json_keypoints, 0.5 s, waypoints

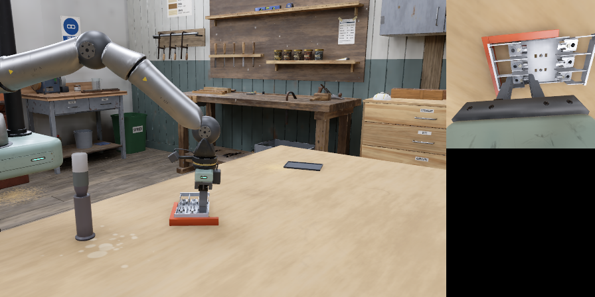R 582 358 25, -3 -5 -100, -65 76 -2, 34. Base. Camera 1298 -411 430, -63 75 -22, 77 64 0
{"arm": {"points": [584.7, 364.1, 144.7, 599.2, 337.8, 25.5, 564.3, 378.4, 24.4]}, "base": [0.0, 0.0, 0.000]}

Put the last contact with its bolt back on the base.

{"arm": {"points": [584.7, 364.1, 144.7, 603.5, 332.8, 25.6, 560.0, 383.4, 24.2]}, "base": [0.0, 0.2, 0.000]}
